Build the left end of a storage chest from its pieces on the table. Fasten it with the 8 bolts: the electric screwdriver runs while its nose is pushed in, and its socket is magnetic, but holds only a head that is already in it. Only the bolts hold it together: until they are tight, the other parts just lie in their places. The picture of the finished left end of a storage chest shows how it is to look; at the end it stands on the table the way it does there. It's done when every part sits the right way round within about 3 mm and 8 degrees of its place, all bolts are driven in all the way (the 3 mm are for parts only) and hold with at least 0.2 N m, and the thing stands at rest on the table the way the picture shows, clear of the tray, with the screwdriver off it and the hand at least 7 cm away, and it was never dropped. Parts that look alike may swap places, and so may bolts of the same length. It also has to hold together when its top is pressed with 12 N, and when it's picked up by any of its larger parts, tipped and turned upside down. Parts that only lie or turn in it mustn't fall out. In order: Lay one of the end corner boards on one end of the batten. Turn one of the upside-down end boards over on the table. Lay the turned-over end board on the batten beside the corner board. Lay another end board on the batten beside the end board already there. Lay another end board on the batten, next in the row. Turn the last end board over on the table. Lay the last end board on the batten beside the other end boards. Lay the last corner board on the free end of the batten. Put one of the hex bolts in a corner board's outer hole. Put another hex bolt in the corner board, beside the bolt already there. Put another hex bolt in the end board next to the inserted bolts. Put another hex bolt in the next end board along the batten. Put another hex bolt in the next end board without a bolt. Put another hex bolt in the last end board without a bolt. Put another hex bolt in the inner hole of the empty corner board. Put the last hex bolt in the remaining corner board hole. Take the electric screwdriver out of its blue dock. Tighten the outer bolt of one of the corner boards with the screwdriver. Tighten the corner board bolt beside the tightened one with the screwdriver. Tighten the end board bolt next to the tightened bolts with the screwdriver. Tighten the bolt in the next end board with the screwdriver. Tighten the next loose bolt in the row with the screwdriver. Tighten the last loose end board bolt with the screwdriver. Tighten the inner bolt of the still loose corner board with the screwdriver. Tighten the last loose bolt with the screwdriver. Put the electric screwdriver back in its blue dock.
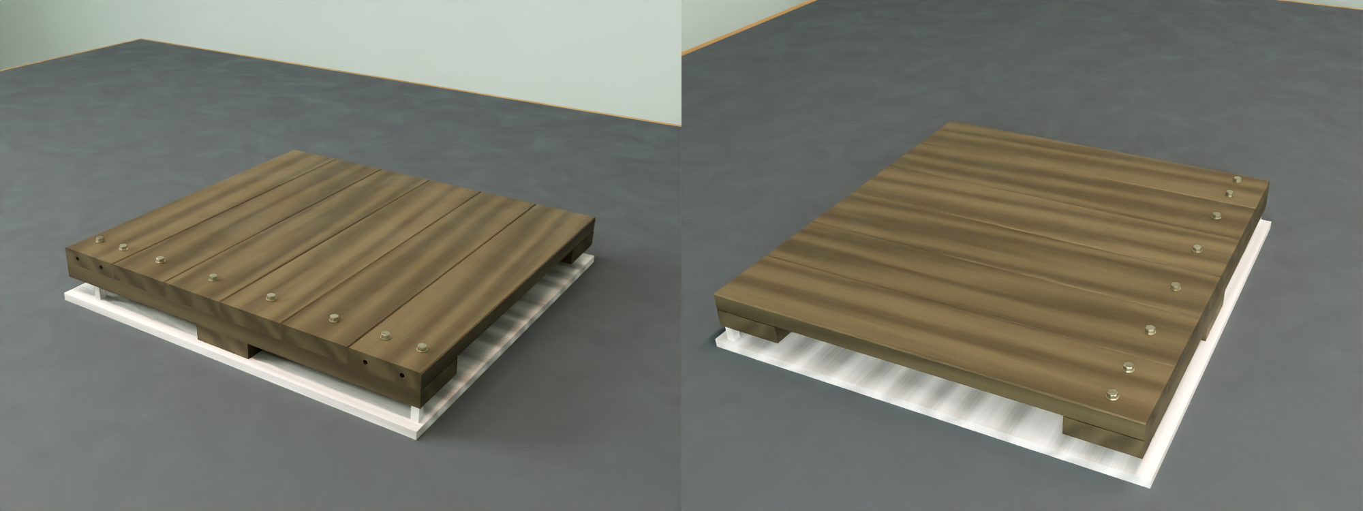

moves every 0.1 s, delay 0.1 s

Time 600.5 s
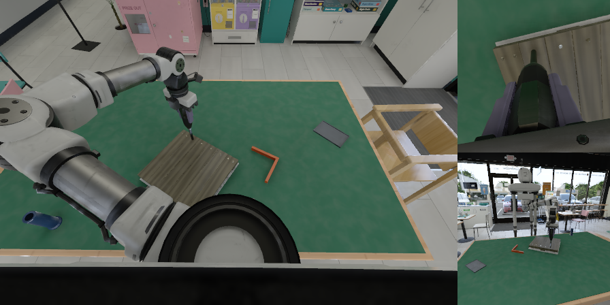C558 R458632371500600499583499445034e422554291

R500505500
hold
hold
hold
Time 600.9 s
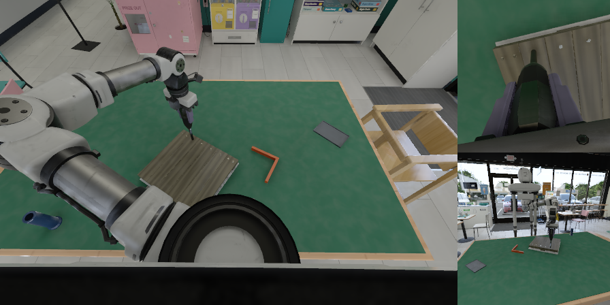C558 R458632371500600499583500445034e422554291

R499505500
hold
R500506500
R500505500
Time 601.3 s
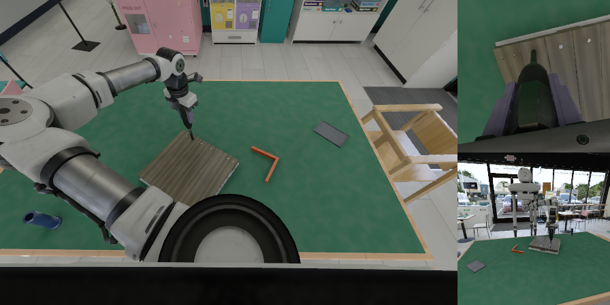C558 R458632371500600499583499445034e422554291

hold
hold
hold
R499505500
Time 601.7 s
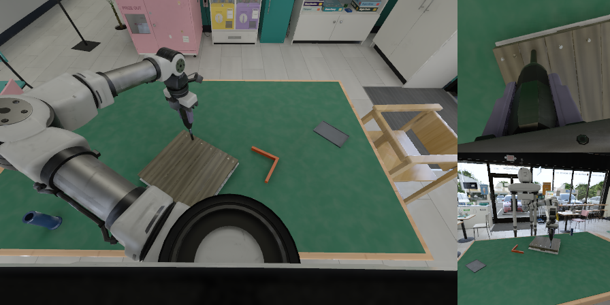C558 R458633371500600499583500445034e422554291

hold
hold
R500505500
hold
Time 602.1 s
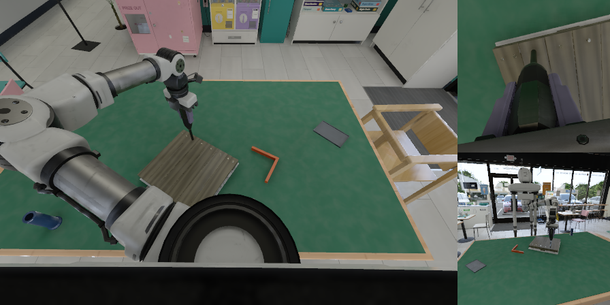C558 R458633371500600499583499445034e422554291

R500506500
hold
R499505500
hold
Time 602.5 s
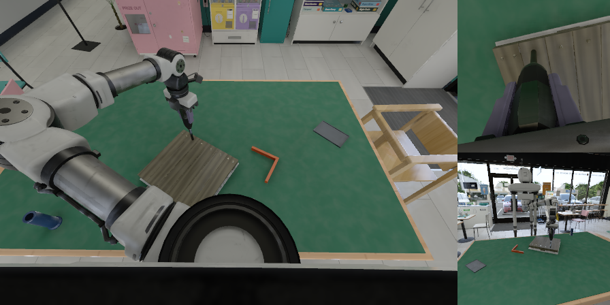C558 R458633371500600499584500445034e422554291

hold
hold
hold
R500506500
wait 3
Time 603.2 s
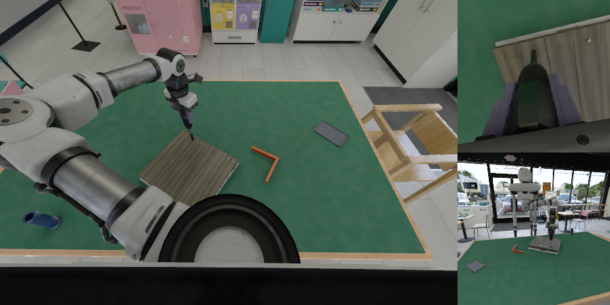C558 R458633371500600499583500445034e422554291

hold
R499505500e502496501
R499502500
R500496499
